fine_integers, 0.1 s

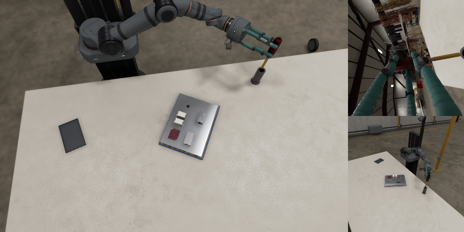R 374 772 262, 72 69 1, 35 -36 -87, 45. Base. Camera 935 288 1002, -40 4 -92, 14 99 -2
37423,77200,26201,-16444,2337,-10338,4515,0,0,0

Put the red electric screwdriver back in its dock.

37262,77593,25402,-16346,2206,-10212,2996,3,3,-2
